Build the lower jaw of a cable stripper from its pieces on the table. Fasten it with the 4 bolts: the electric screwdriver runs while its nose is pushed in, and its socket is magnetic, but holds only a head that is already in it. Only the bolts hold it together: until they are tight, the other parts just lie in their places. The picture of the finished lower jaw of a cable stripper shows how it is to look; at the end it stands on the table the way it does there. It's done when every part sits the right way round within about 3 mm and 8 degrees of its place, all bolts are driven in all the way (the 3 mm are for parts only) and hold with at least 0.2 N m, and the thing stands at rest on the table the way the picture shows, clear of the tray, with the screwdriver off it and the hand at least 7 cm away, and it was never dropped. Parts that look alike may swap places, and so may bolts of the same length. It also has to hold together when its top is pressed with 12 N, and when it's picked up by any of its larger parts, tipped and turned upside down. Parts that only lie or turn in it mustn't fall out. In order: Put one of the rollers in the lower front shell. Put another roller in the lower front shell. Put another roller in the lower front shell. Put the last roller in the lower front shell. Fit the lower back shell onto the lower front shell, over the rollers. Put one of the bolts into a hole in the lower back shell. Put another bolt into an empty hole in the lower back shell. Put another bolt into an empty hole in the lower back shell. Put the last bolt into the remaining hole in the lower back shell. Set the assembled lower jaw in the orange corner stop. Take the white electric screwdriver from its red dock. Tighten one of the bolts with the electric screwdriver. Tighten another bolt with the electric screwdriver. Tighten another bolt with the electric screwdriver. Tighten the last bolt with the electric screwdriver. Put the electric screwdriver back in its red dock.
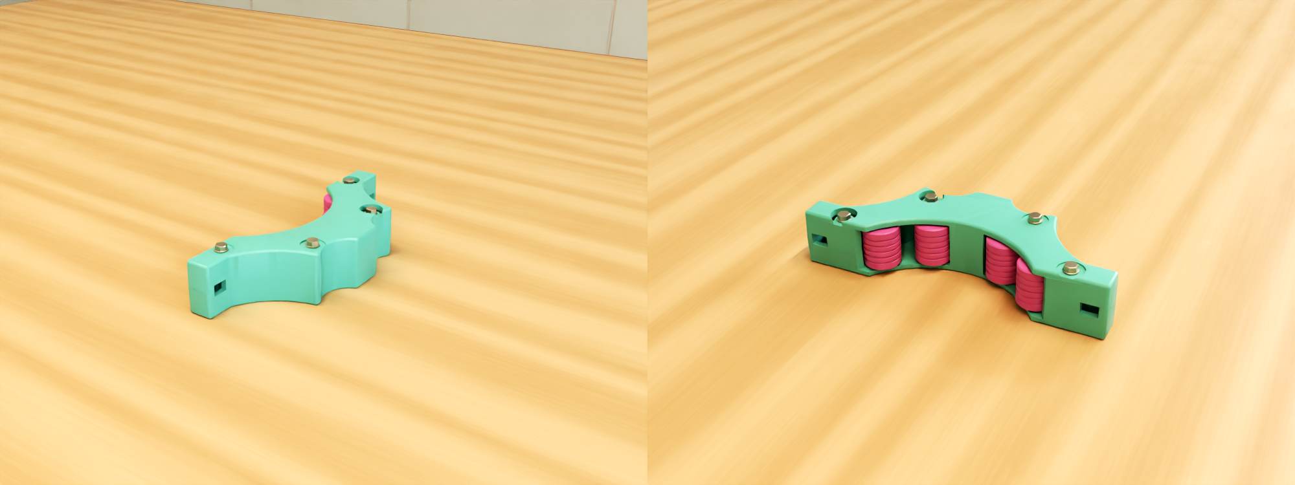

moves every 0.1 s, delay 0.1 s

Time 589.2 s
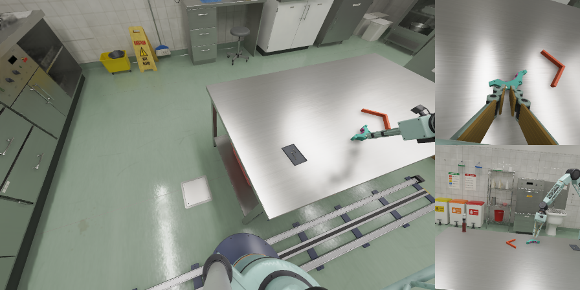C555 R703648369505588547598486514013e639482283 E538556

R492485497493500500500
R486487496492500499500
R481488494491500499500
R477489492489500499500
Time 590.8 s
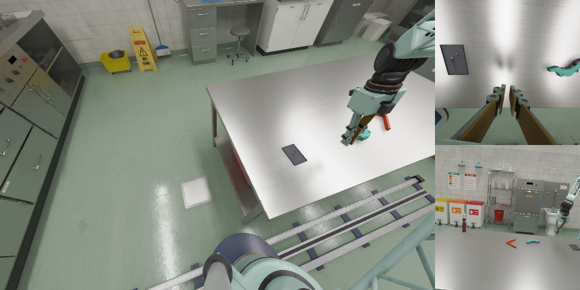C555 R651635351513596477597493524013e598469299 E538556

R451501485479499498500
R451502484479499498500
R452503484480499498500
R452504483480499498500
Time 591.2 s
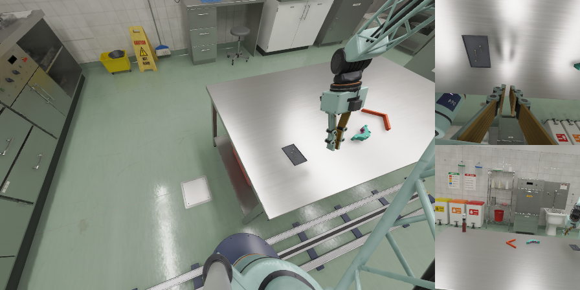C555 R628635344518585450596495528013e586474311 E538556

R452506484480499498500
R456510485481500499500
R462514486483500499500
R473518489485500499500
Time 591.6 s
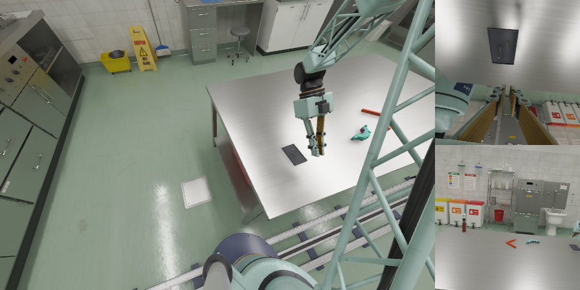C555 R609638337523568431595498531013e574483326 E538556

R482521493488500499500
R491521497492501500500
R496516499
R499509500499500501500
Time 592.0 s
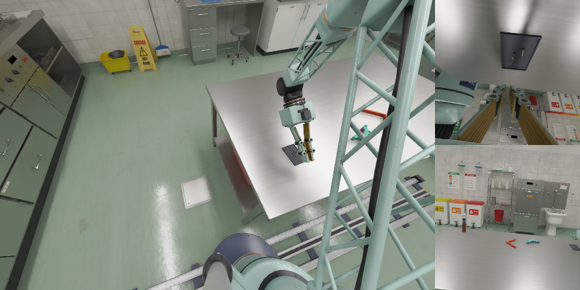C555 R602646335525557422595501531013e569497338 E538556

hold
hold
R500500499
hold
